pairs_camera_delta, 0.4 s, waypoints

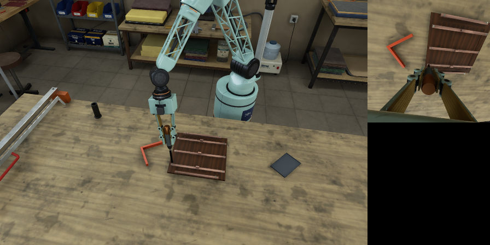R -79 88 1274, 10 89 44, 97 1 -24, 30. Base. Camera 1120, 0 -71 -70

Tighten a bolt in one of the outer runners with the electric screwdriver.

position x=+0 y=+3 z=+1 grip=-29
